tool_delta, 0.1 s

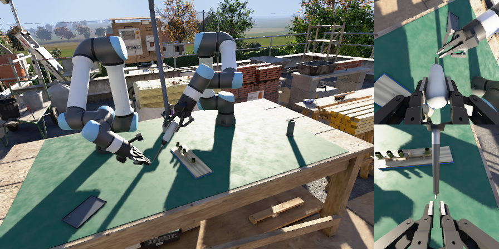R -219 553 797, 64 73 24, 35 0 -94, 10. L -82 406 850, -55 81 -21, -82 -48 31, 32. Camera 676, -2 43 90, 100 5 0

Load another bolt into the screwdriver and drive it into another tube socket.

R483504485499495495500 L500500487500500500490
